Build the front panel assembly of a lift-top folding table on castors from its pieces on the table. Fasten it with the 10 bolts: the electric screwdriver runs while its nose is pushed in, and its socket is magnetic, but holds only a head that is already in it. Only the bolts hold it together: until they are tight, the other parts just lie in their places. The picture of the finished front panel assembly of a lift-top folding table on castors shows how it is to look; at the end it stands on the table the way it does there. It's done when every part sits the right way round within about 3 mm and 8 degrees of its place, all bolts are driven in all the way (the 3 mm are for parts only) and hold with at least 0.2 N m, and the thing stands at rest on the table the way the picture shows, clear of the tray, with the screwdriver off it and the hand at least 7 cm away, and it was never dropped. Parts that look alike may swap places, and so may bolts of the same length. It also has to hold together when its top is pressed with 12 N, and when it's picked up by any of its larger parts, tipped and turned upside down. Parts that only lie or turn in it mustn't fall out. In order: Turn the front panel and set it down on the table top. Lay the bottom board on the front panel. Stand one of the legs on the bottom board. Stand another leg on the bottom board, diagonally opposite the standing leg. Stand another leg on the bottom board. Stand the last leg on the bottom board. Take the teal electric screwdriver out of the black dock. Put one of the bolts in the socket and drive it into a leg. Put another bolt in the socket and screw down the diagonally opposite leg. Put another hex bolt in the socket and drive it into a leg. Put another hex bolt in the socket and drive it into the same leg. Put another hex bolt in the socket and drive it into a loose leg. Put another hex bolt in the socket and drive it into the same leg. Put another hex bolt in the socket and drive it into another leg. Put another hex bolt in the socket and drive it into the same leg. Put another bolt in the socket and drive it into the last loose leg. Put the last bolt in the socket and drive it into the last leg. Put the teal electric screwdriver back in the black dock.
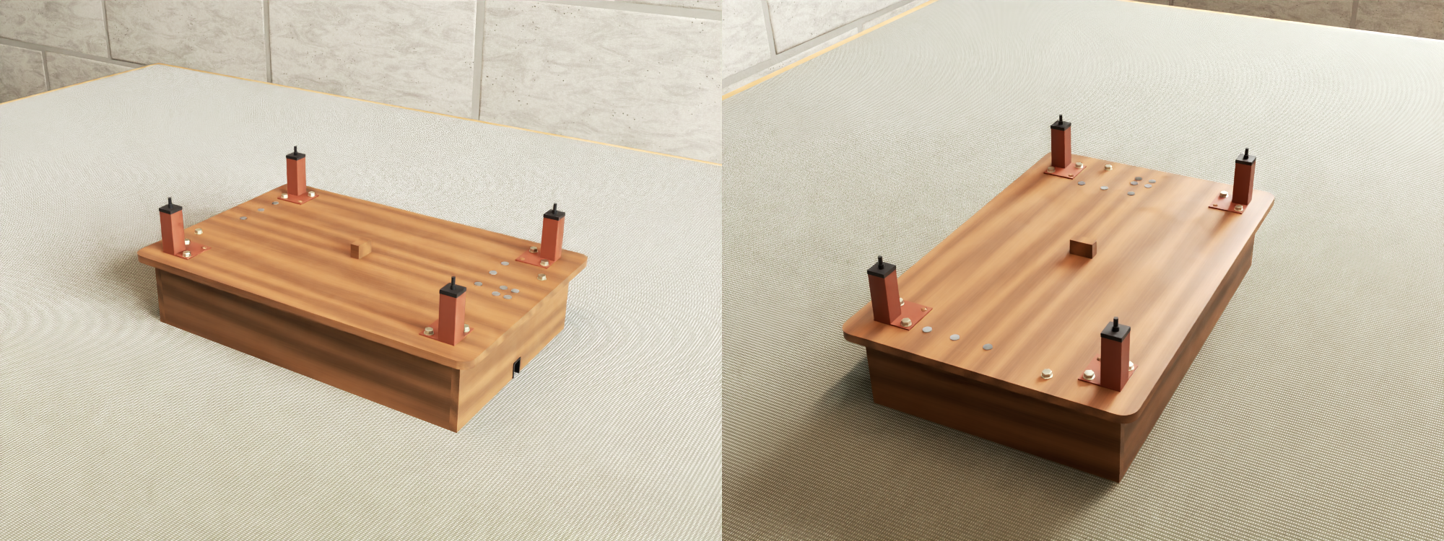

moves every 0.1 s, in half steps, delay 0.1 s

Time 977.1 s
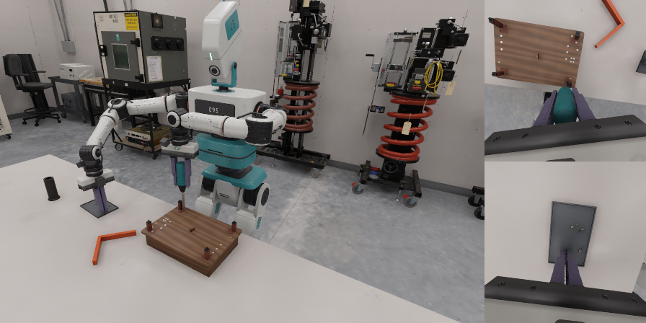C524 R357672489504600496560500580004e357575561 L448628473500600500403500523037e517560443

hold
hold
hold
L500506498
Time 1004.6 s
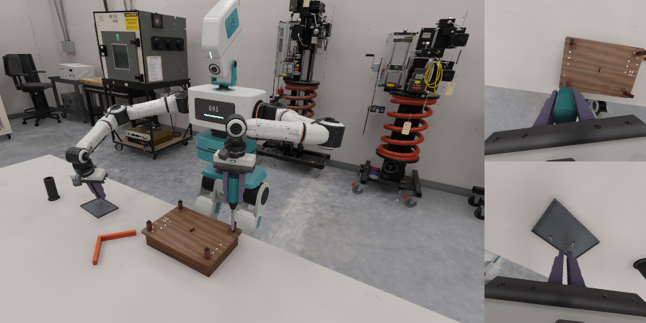C524 R347666507501593538400500502009e360580552 L499624439499600500403499523037e574563448

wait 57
R500502502
R498508504 L500500500
R498514506 L500504498
R499518508 L498506498
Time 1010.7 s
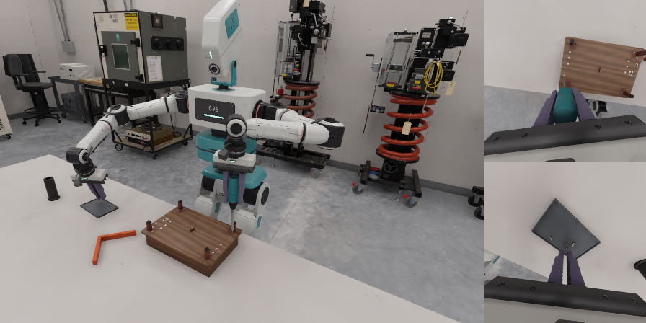C524 R347667507501593537400500501009e360581552 L499624439499600500403499524037e574563448

R498518506 L498506498
R498514504
R500510500 L500502500
R500508498
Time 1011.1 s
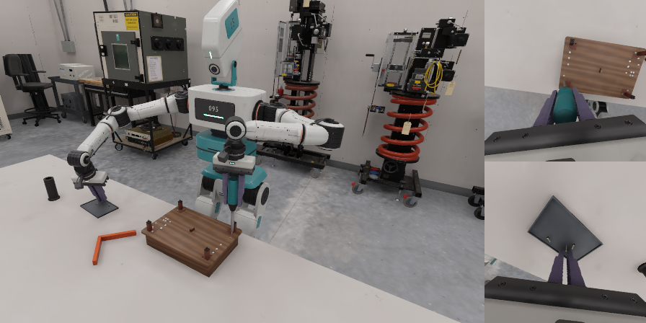C524 R347670509501593538400500502009e361582553 L499625438499600500403500523037e574564447

R500506500
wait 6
R500504500500500500497
hold
L500500498
R500504500500500500504 L500502498
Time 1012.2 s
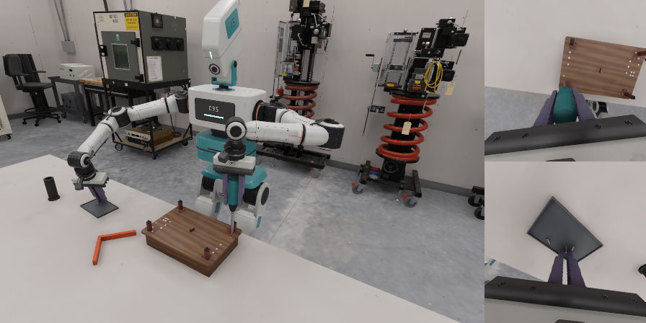C524 R347671508501593538400500502009e361583552 L499626438499600500403499523037e574564448

L498506498
R500504502500500500504 L498506498498500500500
L500504498
hold
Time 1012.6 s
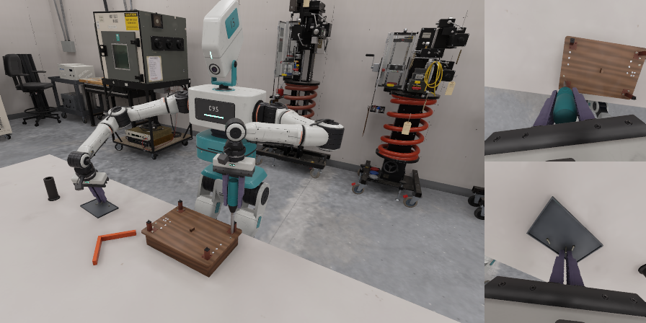C524 R347671508500593538400500502006e361583552 L499627438500600500403500523037e573564447

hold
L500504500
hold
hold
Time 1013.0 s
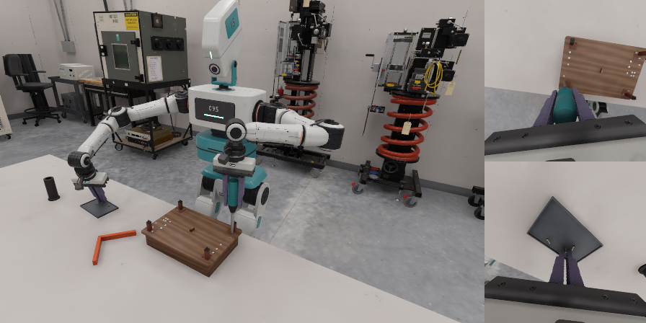C524 R347671508500593537400500502006e361583552 L499627438499600500403499523037e574564448

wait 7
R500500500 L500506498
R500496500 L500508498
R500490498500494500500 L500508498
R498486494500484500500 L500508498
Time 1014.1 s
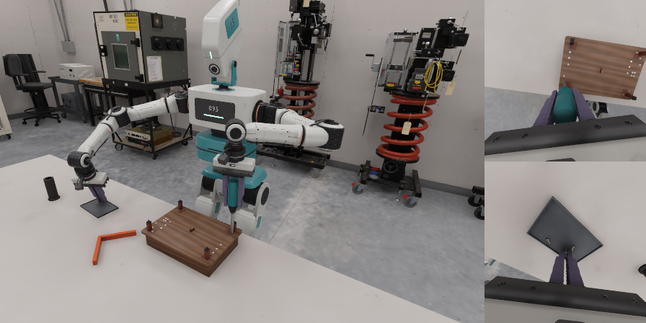C524 R347670508501593538400500502006e361583552 L499627438499600500403499523037e574564448

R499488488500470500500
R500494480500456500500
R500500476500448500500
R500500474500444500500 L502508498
